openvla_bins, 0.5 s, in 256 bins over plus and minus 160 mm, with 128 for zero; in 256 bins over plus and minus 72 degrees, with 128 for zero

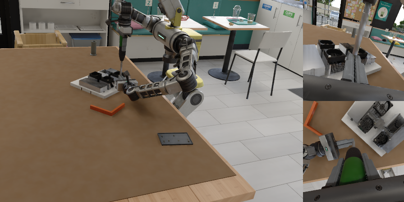R -157 -289 1761, -11 89 44, -38 -45 81, 37. L -171 -129 1832, -39 -44 81, 92 -9 39, 2. Base. Camera 818, 11 -89 -44

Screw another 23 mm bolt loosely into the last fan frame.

128 129 128 128 128 128 0 128 128 128 128 128 128 11 128 128 128
